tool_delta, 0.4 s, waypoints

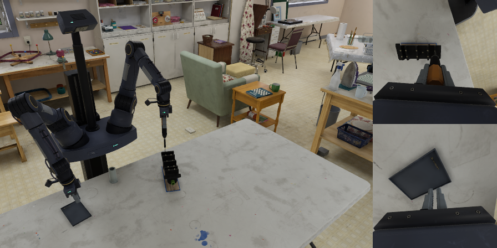R -540 1031 1027, 17 98 4, -31 1 95, 8. L -117 777 1355, 0 100 0, -10 0 99, 28. Base. Camera 1081, 1 50 87, 100 -1 0

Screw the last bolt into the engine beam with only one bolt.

R547508501493520451501 L500500499500500500472
